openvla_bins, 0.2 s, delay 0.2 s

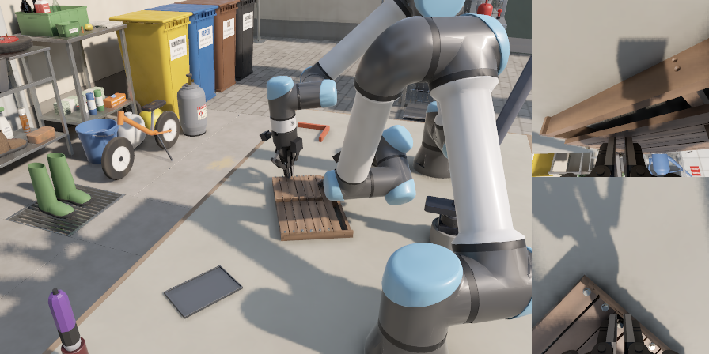R 71 -24 1409, 12 83 55, 65 -48 58, 6. L 180 13 1342, -57 40 72, -61 39 -70, 8. Camera 1454, -2 -88 -47

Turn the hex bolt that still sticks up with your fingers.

128 128 128 128 128 128 0 128 128 128 128 128 128 25
